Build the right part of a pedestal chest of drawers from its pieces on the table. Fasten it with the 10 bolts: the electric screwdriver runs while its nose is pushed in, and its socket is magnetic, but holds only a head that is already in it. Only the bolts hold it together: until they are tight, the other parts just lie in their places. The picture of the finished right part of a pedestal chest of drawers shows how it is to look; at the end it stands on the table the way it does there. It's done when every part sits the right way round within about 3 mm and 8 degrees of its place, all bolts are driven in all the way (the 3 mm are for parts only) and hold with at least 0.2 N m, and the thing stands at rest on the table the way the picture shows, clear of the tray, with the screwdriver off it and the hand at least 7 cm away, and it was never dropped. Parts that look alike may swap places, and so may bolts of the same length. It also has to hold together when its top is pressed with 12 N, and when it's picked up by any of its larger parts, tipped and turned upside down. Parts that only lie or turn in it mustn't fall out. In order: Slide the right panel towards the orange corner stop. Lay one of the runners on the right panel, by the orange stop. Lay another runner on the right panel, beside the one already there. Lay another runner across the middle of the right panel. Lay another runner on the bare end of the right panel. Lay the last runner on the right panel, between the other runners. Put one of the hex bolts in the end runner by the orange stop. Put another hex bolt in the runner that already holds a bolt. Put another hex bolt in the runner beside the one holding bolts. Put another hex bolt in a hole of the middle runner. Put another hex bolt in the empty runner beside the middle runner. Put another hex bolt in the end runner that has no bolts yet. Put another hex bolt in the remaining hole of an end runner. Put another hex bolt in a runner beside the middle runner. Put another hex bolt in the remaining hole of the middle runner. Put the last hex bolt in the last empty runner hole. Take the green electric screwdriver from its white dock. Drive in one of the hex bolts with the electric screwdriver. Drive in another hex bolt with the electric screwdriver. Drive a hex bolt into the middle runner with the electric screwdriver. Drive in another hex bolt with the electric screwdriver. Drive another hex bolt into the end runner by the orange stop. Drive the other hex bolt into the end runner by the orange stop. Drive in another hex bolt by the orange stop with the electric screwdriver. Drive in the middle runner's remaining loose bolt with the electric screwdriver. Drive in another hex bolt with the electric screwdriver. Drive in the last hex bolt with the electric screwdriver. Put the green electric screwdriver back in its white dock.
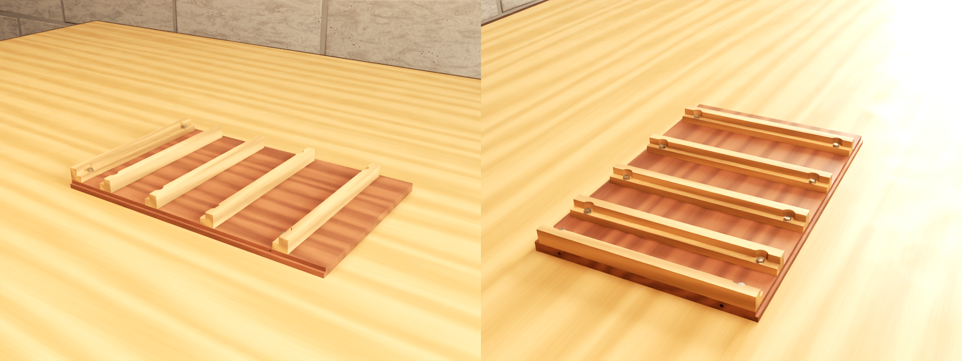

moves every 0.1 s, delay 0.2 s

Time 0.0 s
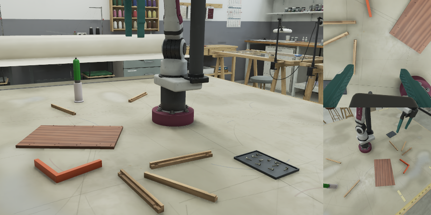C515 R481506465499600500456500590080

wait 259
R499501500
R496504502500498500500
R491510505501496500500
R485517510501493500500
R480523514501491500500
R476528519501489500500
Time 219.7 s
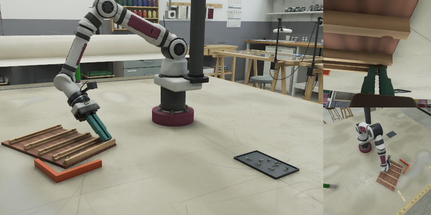C515 R457586477562567459555500583006

hold
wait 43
R500500500500500500514
R500500500500500500506
hold
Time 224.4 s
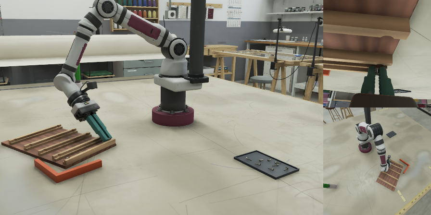C515 R457586477562567459555500583006

hold
hold
hold
R500499500
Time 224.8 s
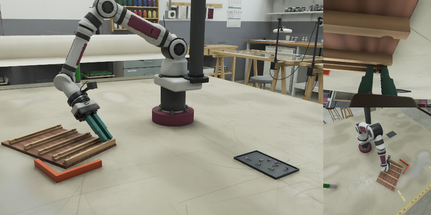C515 R457586477562567459555500583012

R500496500
R500493499500499501500
R502489497499497502500
R506487495496494503500
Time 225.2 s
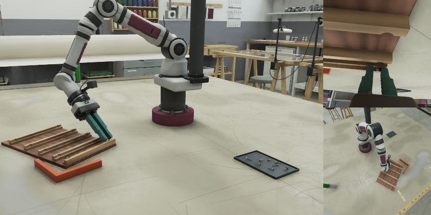C515 R457585477562568460555500584012

R512487491493488506500
R517490488490482510500
R521495487487477513500
R523498486485473514500
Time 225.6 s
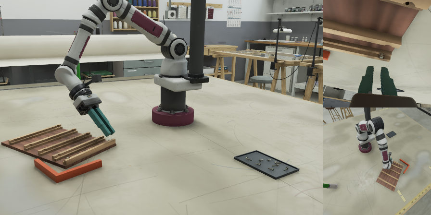C515 R462580473561570464539513591012

R524499486484471513500
R525500485484471512500
R527500485485471511500
R528500485485470511500
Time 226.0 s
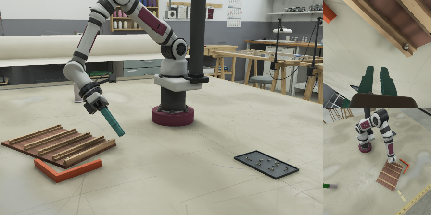C515 R471579468560575472499536593012

R528499486485470510500
R529499487485470509500
R530500488485469508500
R530501488485469506500
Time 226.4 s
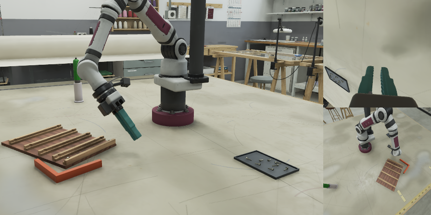C515 R484579461558579482453551572012

R530500489485468506500
R530499490486468505500
R530499491486469504500
R530500492486468503500
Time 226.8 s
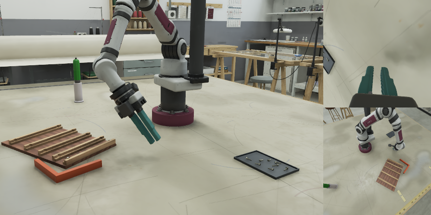C515 R497579457556582492422556528012

R530501493486468502500
R531501492486468501500
R532500492486467500500
R533500492487467499500
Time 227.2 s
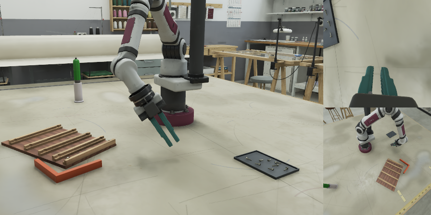C515 R513579453554584503420552469012

R535501493487468498500
R536501494487468497500
R536500493487467496500
R536499493488468495500
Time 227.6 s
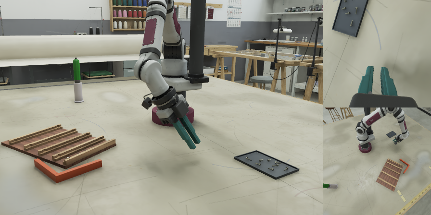C515 R526580450552585512444544430012

R536500495488468494500
R537500497488468493500
R539499499488468492500
R540499501489468491500
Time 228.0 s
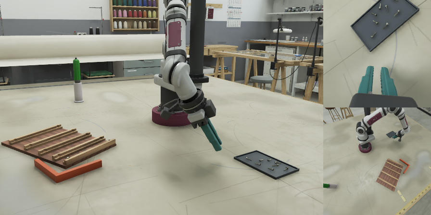C515 R542580448549584522489531406012

R539499501489468490500
R537501500489470490500
R533504501491474491500
R527508502493480492500
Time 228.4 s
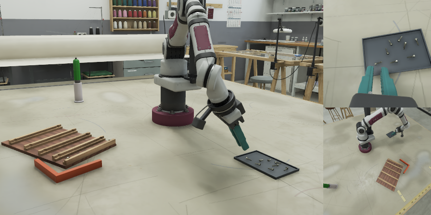C515 R559580448546583532539514409012

R518512502495487494500
R510513501498493496500
R504511501499497498500
R501508500
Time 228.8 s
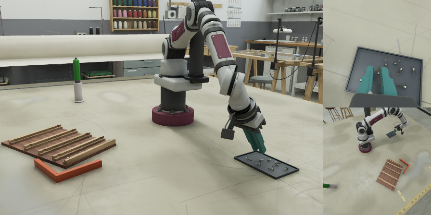C515 R570584449544581538564501424012

hold
hold
R500500500
hold
hold
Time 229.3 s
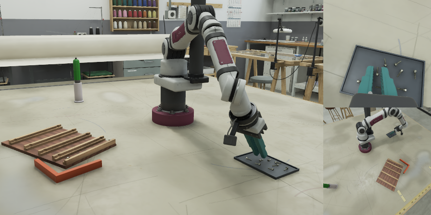C515 R570586449545581538565500424012

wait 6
R501501500
R501503500
R501506500500499500500
R501508500
R500508500
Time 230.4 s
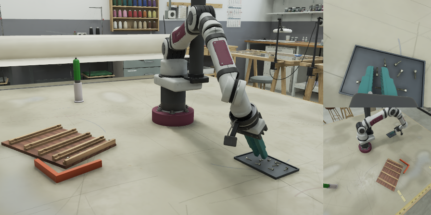C515 R570587449545581538565500424012

R500505500
R500503500
hold
R500501501500500500488
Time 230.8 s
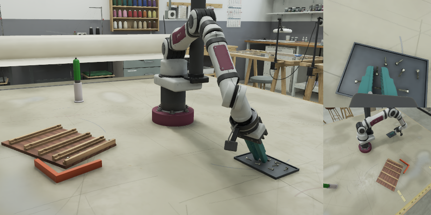C515 R570590449544581538565500424012

hold
hold
hold
hold
hold
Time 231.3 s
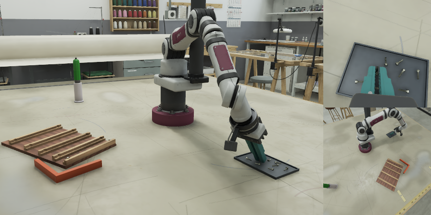C515 R570590449544581538565500424006

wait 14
R500499500
R500496500
R497490499500500501500
R492484499501501502500
R484483499502502505500
R474487498503504508500
